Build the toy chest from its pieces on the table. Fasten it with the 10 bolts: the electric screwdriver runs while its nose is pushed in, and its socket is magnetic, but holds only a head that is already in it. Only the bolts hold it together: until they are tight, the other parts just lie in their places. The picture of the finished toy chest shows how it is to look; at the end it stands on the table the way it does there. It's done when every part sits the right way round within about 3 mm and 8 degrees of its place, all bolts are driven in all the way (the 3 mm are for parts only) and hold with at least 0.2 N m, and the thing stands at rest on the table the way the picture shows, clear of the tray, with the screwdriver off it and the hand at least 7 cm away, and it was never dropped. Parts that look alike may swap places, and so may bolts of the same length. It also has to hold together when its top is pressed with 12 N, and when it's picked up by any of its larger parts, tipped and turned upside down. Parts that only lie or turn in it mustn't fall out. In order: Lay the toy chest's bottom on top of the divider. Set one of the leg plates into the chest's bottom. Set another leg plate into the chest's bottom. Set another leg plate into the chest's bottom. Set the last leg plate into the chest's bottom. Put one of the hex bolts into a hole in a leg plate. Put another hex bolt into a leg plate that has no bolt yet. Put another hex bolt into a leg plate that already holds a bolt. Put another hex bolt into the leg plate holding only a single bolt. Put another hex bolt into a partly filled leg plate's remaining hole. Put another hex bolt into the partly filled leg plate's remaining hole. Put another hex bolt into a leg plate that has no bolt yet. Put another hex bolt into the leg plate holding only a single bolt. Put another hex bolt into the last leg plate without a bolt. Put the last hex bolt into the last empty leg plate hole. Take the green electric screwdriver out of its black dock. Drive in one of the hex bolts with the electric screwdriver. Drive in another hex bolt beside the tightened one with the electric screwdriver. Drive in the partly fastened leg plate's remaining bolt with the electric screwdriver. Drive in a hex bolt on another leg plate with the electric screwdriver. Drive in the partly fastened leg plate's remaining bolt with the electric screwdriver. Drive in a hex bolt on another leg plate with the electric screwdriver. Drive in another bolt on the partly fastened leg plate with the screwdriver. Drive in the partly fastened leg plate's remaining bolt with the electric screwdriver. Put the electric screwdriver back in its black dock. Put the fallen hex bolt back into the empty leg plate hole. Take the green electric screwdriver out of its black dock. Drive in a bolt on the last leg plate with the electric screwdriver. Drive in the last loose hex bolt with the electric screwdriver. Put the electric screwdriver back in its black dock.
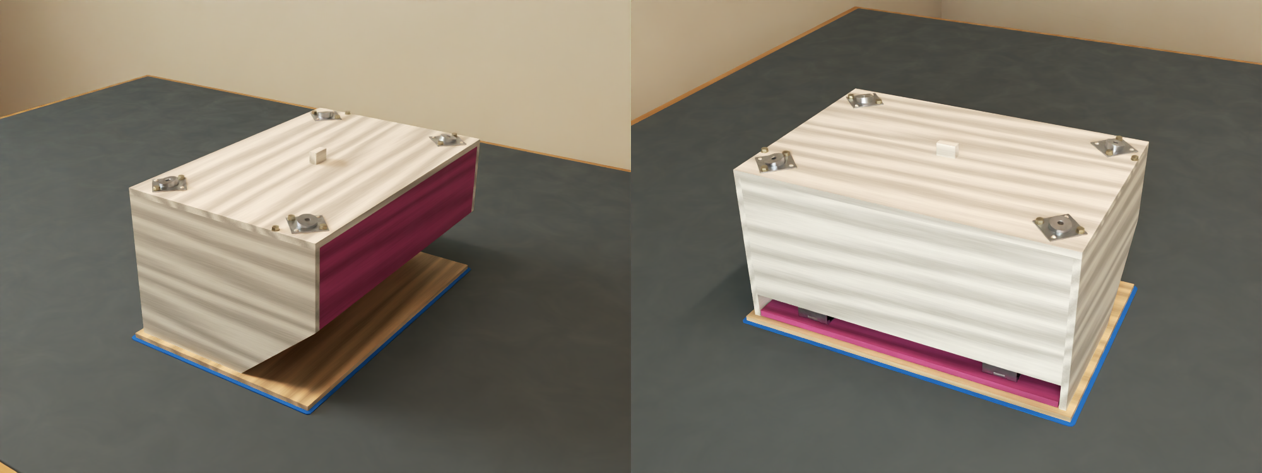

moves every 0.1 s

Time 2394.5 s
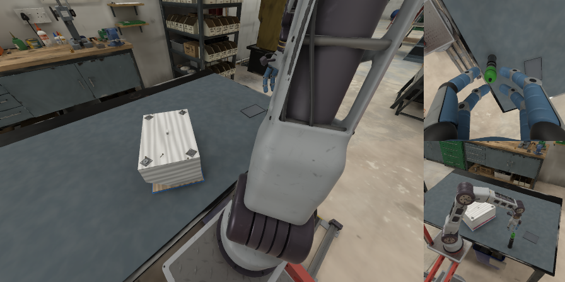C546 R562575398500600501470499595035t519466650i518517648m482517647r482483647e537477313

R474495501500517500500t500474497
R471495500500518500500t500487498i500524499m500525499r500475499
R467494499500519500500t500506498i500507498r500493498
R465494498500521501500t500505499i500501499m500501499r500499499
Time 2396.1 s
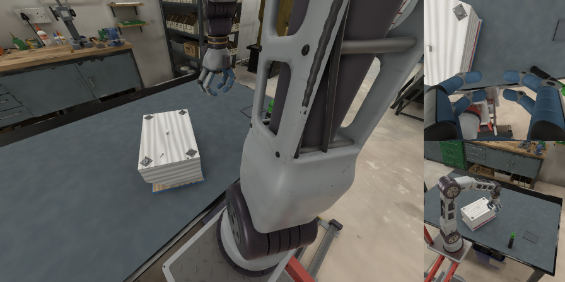C546 R502569379501600501584498554030t519474630i518520631m482520631r482480631e521471294

R463498475500527500500t500505500i500495500m500490500
R465499474500527500500t500507500i500495500m500495500r500505500
R466499472500528501500t500509500i500495500m500495500r500505500
R467499470500530501500t500510500i500495500r500504500
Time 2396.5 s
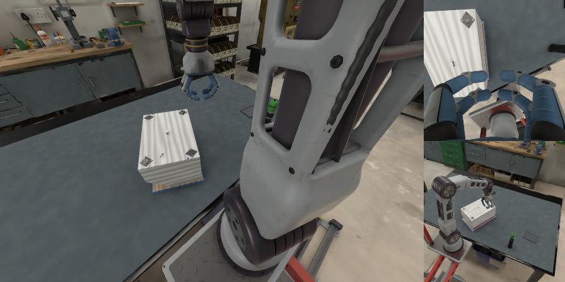C546 R488569368501600501598498518016t519483631i518515631m482513631r482487631e520470288

R468499468500531501500t500499500i500498499m500498499r500502499
R470499467500532501500t500503497i500489495m500490495r500511495
R473500468501531501500t500510493i500480488m500481488r500519488
R477501469500529501500t500517489i500475482m500476482r500524482
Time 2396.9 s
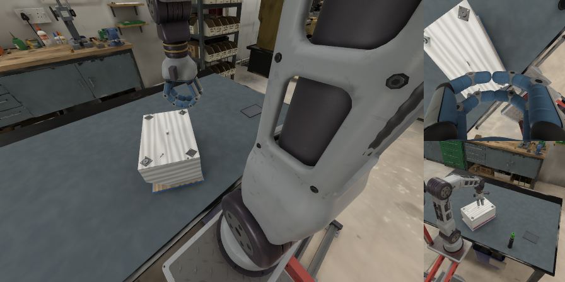C546 R476568355501600502597499476000t519490627i518503625m482506628r482494628e521470281

R483502474500524501500t500513493i500483489m500481486r500519486
R488502480500519501500t500498504i500508505m500506503r500494503
R492502487500512501500i500508505
R495501493t500497504r500495503
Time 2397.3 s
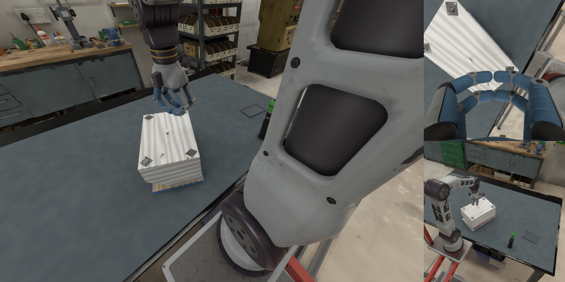C546 R472569348501600502589500454003t519490629i518508629m482509629r482491629e523469277

R498500497499502500500m500503502
Rr500499501
R500500500
hold
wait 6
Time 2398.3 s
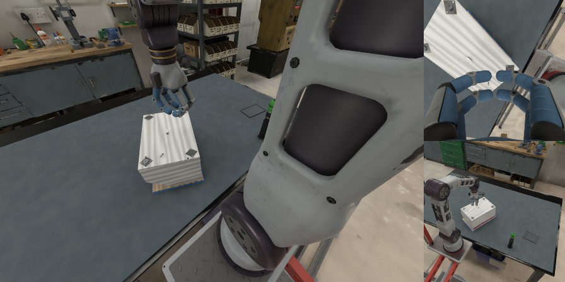C546 R471569348501600501588500453006t519489631i518511630m482511631r482489630e523469278

B500504500
B500516500
B500532500
B499542500
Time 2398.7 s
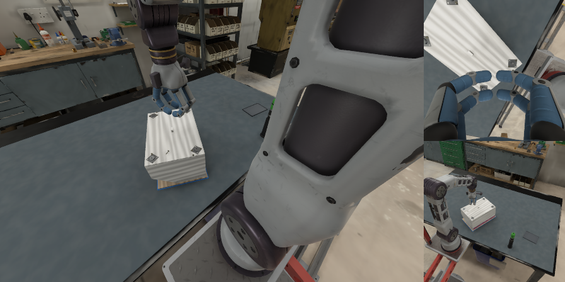C545 R474564345501600501588500452006t519489631i518511630m482511631r482489630e527464276

B499540500
B500527500
hold
hold
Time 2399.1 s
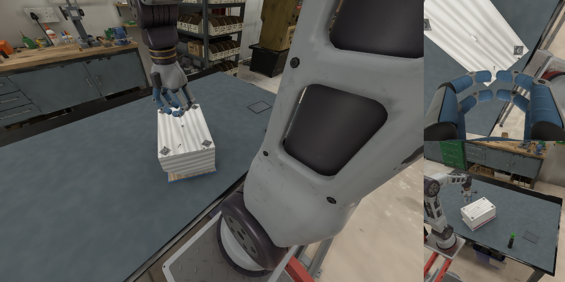C546 R473568348501600501588500453006t519489631i518511630m482511631r482489630e524469278

hold
hold
hold
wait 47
R500502500
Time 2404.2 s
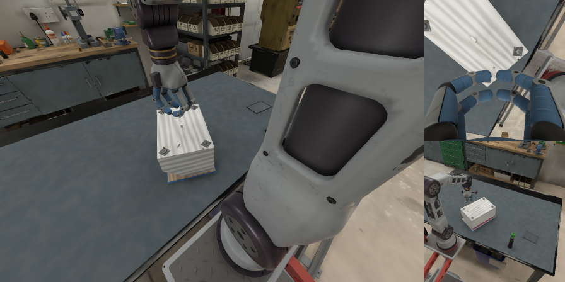C546 R473568348501600501588500453006t519489631i518511630m482511631r482489630e524469278

R500507501e499507501
R499515501e499515501
R499522501e500524500
R500527500e500529499
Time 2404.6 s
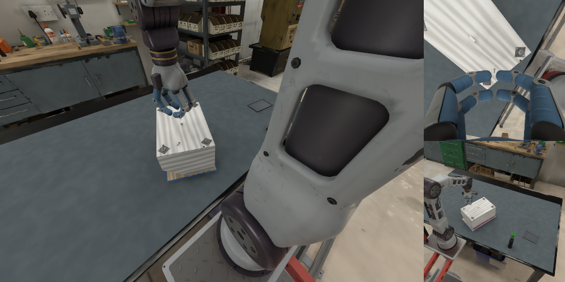C546 R471570346501600501588500452006t519489631i518511630m482511631r482489630e522469276

R500532500e500533499
R500535500e500538499
R500535500e501542497
R500534500e503546496
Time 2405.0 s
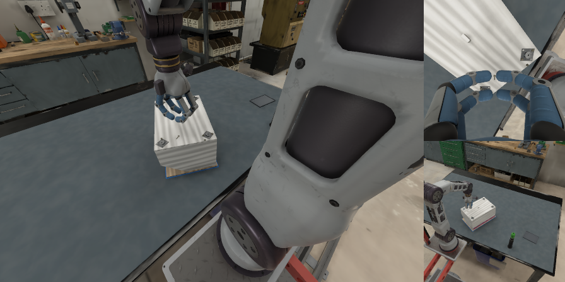C545 R475571345501600501588500452006t519489631i518511630m482511631r482489630e525467276

R500532499e504547494
R500528499e505547493
R500521500e505544493
R500514501e505537493
